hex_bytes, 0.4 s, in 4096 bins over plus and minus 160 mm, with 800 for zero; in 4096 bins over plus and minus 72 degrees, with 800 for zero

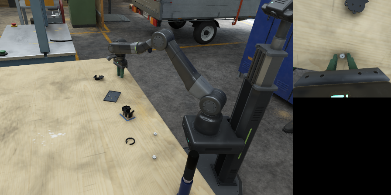R -143 713 1387, 0 100 0, -63 0 78, 30. Base. Camera 1488, 3 54 84, 100 -6 0

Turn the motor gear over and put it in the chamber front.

800800800800800800C2C800800800
